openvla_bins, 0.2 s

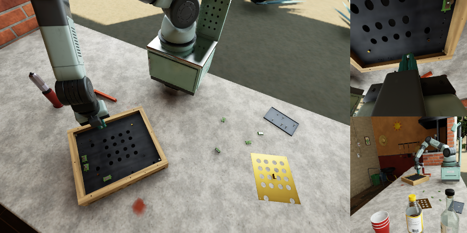R -293 31 624, -12 45 89, -89 34 -29, 6. Camera 644, 6 -54 -84

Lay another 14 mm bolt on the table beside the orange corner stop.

128 129 130 128 128 128 0
